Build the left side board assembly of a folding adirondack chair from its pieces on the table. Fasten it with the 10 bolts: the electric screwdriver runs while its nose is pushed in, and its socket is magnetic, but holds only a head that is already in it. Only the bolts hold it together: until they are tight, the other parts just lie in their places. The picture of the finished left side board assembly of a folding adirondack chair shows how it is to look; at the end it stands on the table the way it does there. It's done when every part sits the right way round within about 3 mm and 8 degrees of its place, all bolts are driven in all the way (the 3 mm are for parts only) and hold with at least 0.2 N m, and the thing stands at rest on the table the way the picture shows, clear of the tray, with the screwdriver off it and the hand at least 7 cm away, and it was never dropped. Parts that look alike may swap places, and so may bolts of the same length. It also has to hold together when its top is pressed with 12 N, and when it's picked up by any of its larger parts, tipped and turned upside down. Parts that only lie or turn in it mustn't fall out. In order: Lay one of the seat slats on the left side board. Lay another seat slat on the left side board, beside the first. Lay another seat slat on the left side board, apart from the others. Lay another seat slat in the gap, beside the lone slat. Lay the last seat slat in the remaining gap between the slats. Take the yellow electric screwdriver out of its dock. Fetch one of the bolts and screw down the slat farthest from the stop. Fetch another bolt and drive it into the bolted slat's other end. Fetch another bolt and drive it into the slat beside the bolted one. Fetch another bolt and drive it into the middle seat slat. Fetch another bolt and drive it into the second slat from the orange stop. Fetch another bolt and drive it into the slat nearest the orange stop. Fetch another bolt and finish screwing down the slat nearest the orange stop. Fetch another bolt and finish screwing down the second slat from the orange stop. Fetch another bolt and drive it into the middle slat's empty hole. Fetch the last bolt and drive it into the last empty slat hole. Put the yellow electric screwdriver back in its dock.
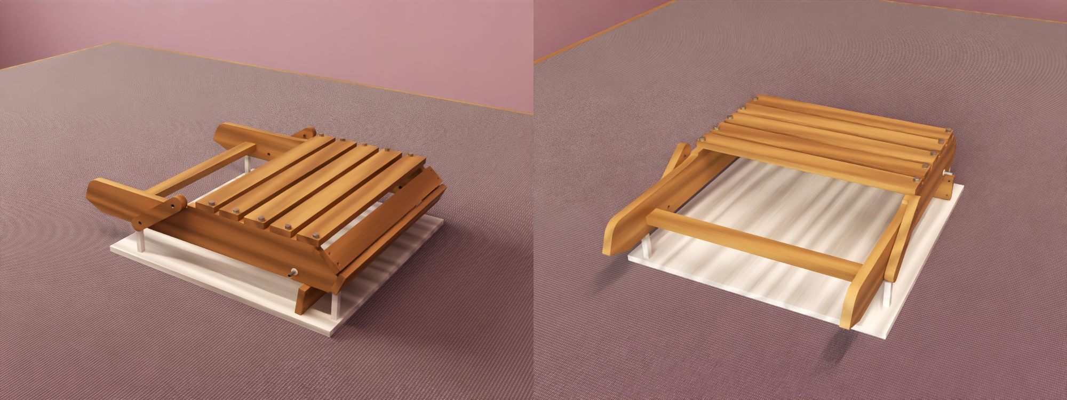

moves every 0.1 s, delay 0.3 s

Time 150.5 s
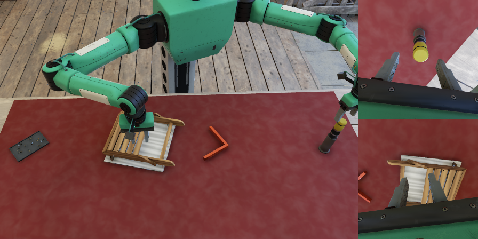C550 R469722409500600501400501492037e393687461 L668726438500600501592500538069e669686530

L502516503500500500488
L502524503
L502529502
L501532501
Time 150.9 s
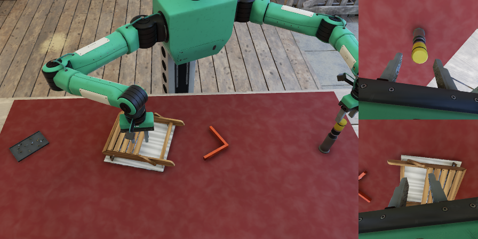C550 R469722409500600501400501492037e393687461 L669729439500600500592500538050e670687531

L501531501
L501525502
L500518502
L500512501
